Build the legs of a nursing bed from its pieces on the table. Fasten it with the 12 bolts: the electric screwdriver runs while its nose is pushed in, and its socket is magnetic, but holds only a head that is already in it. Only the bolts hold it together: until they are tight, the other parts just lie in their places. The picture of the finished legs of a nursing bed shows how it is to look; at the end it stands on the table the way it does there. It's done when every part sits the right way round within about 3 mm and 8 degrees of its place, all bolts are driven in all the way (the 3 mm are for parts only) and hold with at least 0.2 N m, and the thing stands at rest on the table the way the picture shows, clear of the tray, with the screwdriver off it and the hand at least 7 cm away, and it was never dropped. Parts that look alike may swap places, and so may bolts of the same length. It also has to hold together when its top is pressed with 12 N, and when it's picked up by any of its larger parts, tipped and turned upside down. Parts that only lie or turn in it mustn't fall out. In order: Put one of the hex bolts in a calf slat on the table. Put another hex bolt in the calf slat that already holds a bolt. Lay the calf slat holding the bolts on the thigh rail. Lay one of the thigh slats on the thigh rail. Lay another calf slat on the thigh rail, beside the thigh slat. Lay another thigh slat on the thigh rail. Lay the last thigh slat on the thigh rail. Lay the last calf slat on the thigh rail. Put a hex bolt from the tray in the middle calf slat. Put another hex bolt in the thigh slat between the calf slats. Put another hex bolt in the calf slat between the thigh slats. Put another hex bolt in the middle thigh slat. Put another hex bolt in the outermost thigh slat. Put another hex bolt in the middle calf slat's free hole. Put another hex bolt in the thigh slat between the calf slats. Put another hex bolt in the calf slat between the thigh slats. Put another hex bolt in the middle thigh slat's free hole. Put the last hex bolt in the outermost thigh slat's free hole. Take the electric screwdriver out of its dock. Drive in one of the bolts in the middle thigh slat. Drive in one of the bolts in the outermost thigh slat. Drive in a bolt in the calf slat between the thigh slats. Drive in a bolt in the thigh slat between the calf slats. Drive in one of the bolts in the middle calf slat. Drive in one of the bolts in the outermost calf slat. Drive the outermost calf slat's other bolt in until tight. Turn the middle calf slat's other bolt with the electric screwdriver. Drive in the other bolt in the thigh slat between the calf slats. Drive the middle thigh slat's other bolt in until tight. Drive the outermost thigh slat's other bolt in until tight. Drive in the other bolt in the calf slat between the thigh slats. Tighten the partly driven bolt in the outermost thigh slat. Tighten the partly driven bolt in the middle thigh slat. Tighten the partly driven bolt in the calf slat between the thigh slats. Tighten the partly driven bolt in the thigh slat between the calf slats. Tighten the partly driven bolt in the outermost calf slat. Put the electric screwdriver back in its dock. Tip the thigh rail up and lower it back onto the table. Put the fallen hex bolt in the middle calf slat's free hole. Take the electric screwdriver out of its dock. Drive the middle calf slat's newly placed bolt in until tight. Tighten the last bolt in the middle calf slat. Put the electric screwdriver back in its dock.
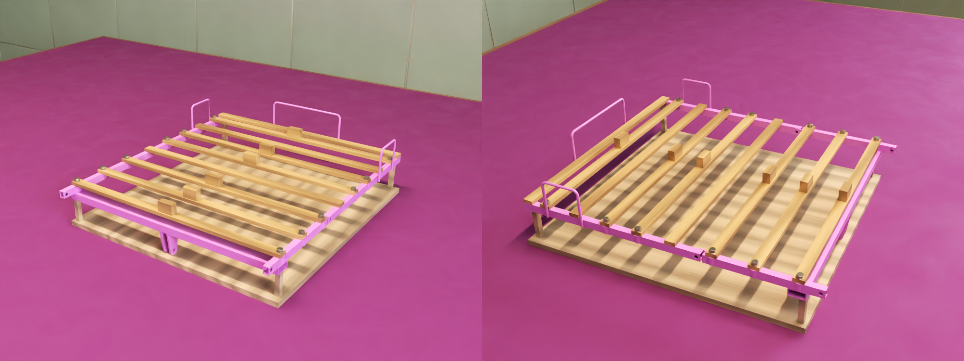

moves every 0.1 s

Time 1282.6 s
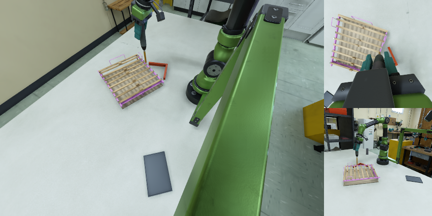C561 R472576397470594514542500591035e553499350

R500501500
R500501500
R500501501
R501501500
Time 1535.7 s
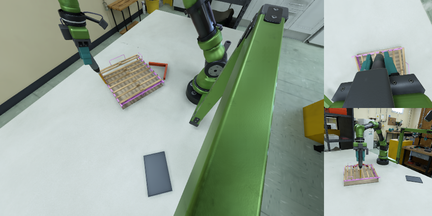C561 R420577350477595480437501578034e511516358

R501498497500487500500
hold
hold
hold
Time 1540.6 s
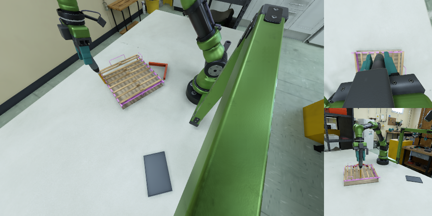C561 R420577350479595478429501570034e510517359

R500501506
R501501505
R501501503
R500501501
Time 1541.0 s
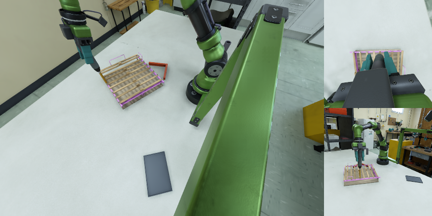C561 R421577351479595478429501570034e510517360

R500501500
R500501500
R500501499
R500501499
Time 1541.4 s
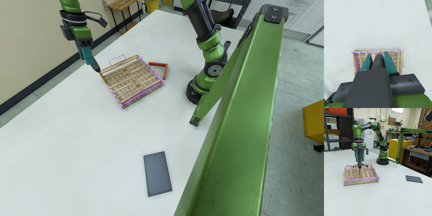C561 R420578351479595478429501570034e510517360

R500500500500499500500
R500500500
hold
hold
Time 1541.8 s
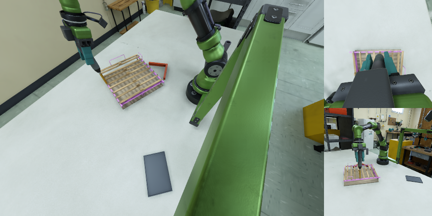C561 R421578351479595478428501569034e510517360

hold
hold
hold
hold
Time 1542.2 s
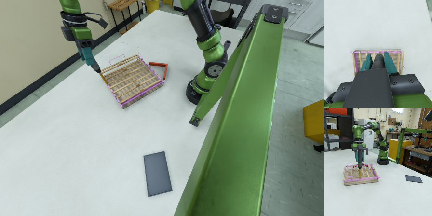C561 R421579351479595478428501569034e510517360

hold
hold
hold
hold
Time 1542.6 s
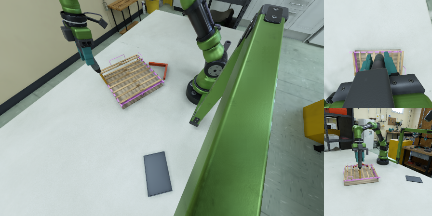C561 R420579351479595478428501569034e510517360

hold
hold
hold
hold
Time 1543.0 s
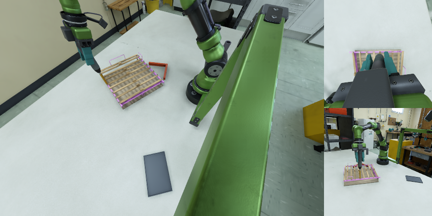C561 R420579351479595478428501569034e510517360

hold
hold
hold
hold
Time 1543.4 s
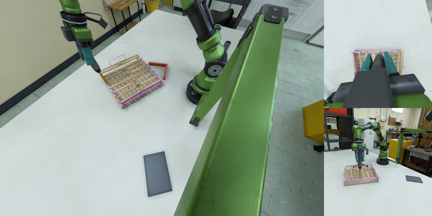C561 R420579351479595478428501569034e510517360

hold
hold
hold
hold
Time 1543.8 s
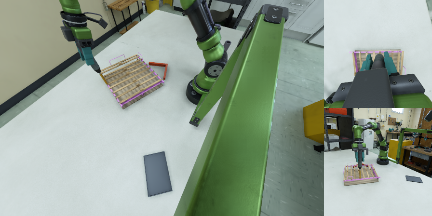C561 R420579351479595478428501569034e510517360

hold
hold
hold
hold
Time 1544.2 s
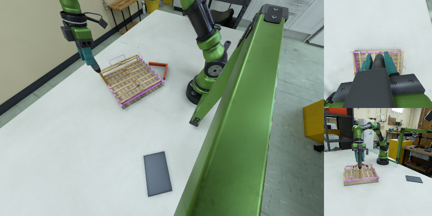C561 R420579351479595478428501569034e510517360

hold
hold
R500499500
R500500500
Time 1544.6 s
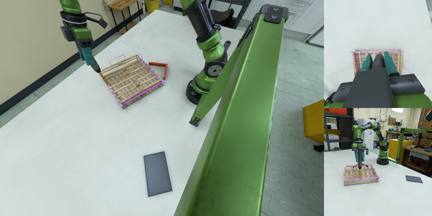C561 R420579351479595478428501569034e510517360

R500501500
R500503500
R500504500
R500505501
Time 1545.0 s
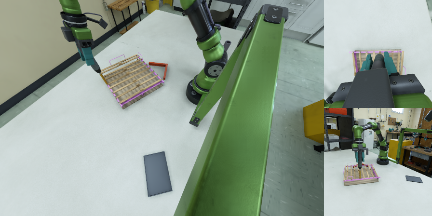C561 R421579351480595478428501569034e510517360

R500505501
R500505500
R500505500
hold
